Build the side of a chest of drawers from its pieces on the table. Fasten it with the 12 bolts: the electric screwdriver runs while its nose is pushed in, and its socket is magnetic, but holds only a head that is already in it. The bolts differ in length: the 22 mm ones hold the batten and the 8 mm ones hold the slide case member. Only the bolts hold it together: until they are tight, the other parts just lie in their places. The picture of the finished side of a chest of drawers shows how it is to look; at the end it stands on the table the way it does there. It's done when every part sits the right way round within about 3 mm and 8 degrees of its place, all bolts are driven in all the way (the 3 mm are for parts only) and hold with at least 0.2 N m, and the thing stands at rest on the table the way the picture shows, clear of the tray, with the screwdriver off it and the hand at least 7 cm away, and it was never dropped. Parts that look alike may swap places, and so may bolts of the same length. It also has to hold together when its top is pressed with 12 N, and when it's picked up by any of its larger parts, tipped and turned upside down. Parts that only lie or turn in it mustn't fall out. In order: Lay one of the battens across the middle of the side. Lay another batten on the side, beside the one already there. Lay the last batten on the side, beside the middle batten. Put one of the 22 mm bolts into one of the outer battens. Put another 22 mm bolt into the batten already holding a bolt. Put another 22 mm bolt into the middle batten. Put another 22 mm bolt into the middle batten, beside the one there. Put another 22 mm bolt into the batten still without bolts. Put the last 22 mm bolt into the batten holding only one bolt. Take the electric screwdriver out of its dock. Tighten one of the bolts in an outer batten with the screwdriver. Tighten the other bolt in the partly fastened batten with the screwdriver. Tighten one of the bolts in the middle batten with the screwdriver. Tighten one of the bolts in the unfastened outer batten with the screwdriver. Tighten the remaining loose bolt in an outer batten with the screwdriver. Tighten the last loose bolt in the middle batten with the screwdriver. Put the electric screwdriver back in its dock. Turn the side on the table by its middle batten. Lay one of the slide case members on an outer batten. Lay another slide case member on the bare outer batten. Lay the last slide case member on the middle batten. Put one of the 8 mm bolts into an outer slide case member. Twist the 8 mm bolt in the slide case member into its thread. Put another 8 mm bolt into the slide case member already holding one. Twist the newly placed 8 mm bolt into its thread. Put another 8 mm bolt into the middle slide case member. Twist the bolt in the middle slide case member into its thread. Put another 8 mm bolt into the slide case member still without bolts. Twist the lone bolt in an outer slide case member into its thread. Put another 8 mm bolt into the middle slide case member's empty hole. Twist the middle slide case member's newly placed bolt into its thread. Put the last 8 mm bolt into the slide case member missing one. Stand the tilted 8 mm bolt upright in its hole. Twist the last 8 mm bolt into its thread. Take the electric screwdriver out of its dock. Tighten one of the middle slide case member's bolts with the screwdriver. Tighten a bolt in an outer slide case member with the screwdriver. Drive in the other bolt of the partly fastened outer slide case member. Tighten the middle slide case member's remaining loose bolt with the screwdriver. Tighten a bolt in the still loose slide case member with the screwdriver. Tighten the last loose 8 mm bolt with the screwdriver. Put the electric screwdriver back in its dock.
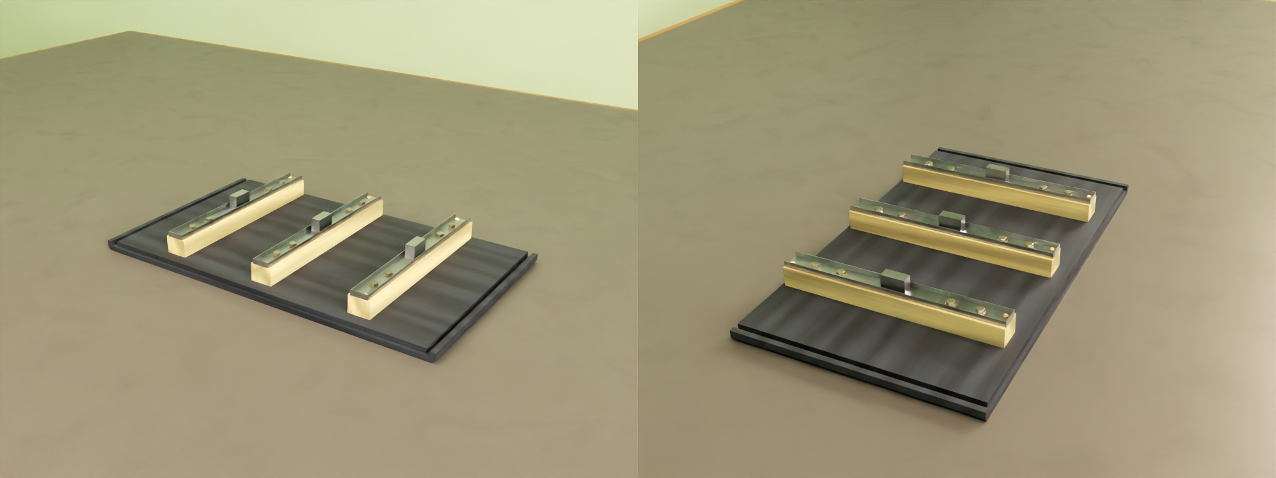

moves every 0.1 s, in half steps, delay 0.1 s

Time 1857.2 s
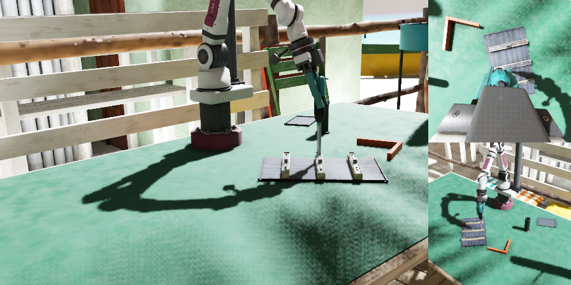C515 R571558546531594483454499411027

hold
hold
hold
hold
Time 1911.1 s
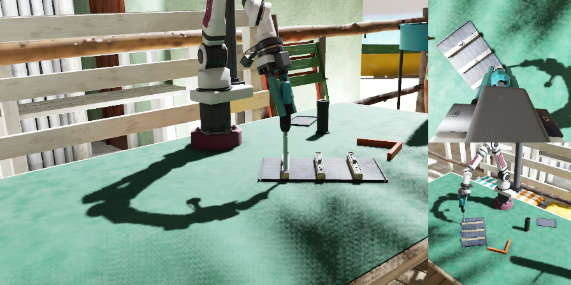C515 R544556517522594473423500436027

hold
hold
hold
hold
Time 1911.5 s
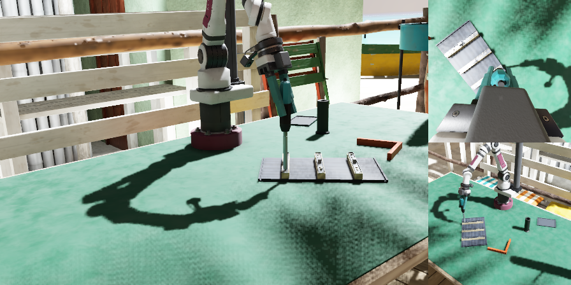C515 R544556517522594473423500436027

hold
hold
R500504498
R500506498
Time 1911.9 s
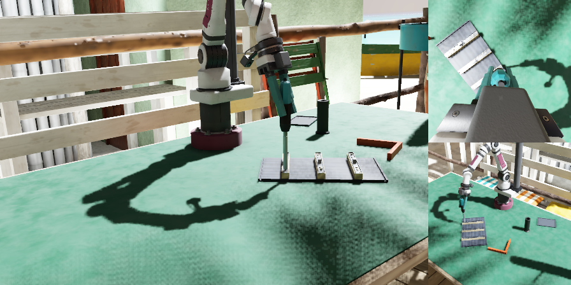C515 R544556517522594473423500436027

R500508500
R500508500
R502508500
R502508498
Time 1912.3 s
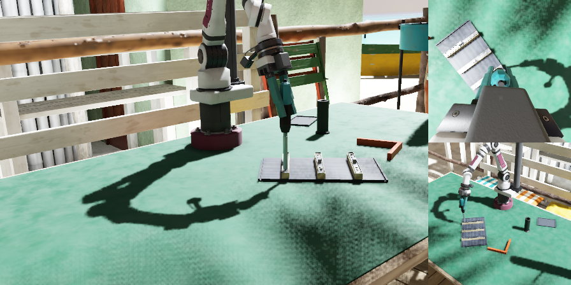C515 R544557517522593473423499436027

R502508498
R500508500
hold
hold
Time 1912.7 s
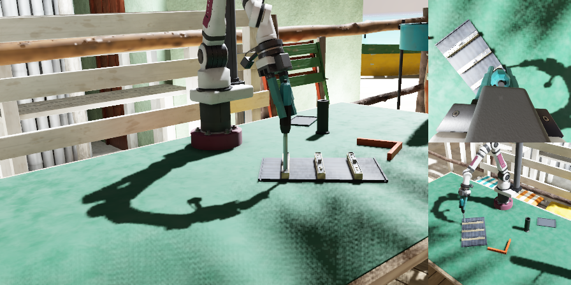C515 R544557517522594473423499436027

hold
hold
hold
R502508498
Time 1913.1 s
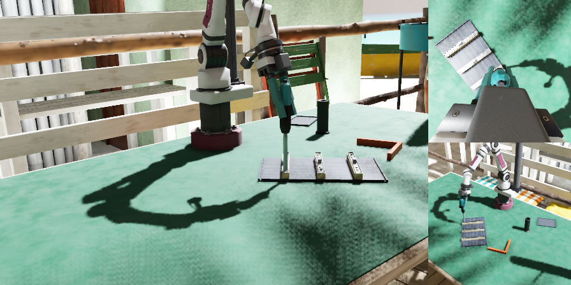C515 R544558517522593472423499436027

hold
hold
hold
hold
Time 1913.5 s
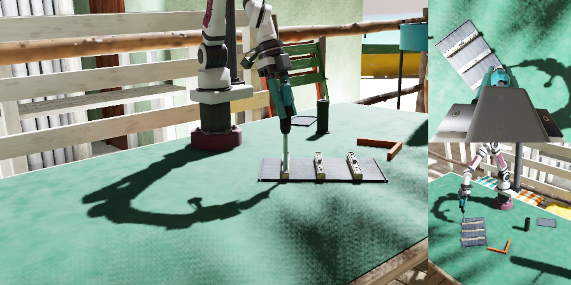C515 R544558517522594473423499436027

hold
R500508500
hold
R500506498
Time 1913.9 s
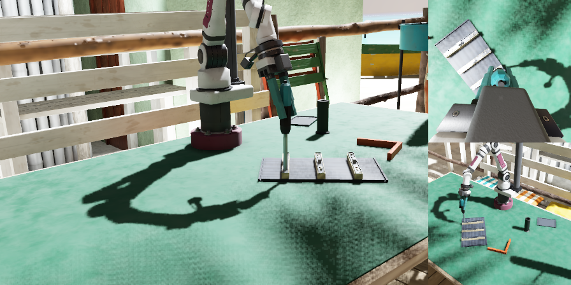C515 R544558517522594472423499436027

hold
hold
R500508500
hold
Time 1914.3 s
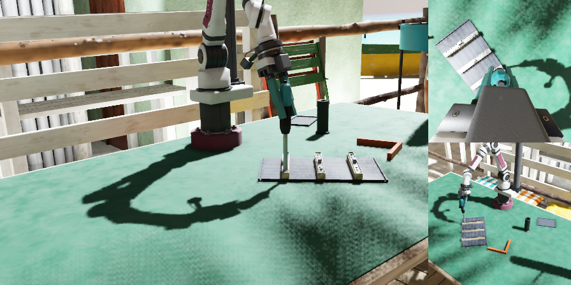C515 R544558517523594473424500435027

hold
hold
hold
hold
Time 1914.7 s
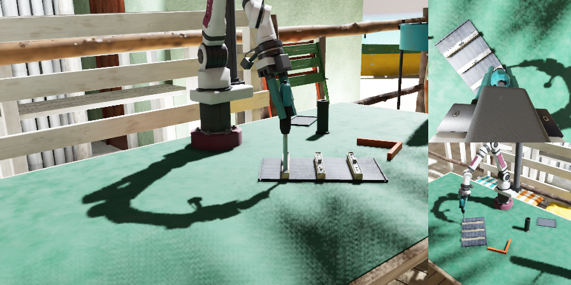C515 R544558517522593472423499436027

hold
hold
hold
hold
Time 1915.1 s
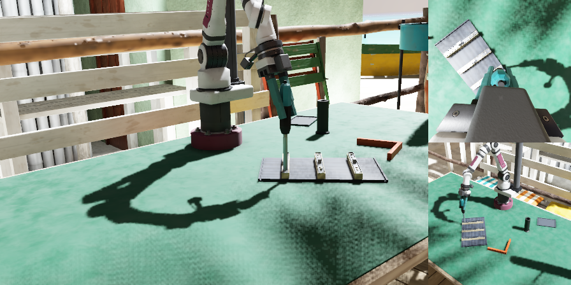C515 R544558517522593472423499436027

hold
hold
hold
hold
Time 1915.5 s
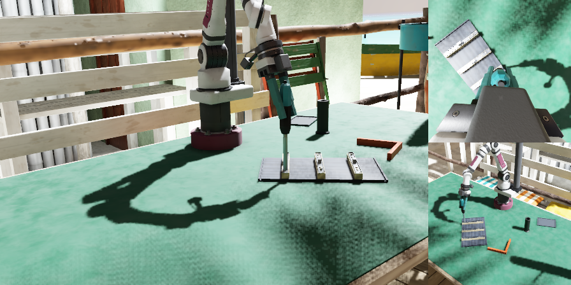C515 R544558517522593472423499436027

hold
hold
hold
hold
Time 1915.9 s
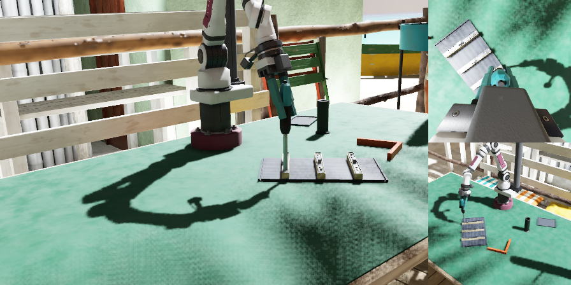C515 R544558517522593472423499436027

hold
R502506498
R499502494502500500500
R499498490504500498500
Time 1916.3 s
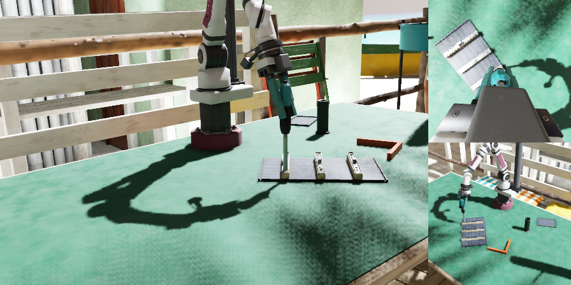C515 R544558517522594473423500436027

R498500484508500497500
R498502478512500497500
R497504472516500496500
R498506466518502496500
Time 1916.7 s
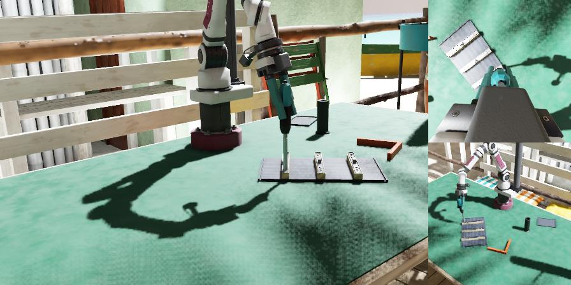C515 R543557514524595483424508436027

R498506462518502496500
R498508462517502494500
R498508464517500494500
R498510466517500494500
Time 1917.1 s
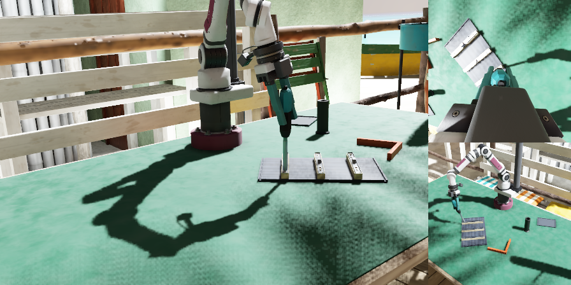C515 R542559507526597501424521439027

R499510470513502495500
R499508476510502495500
R498506484508502495500
R499506488504502496500
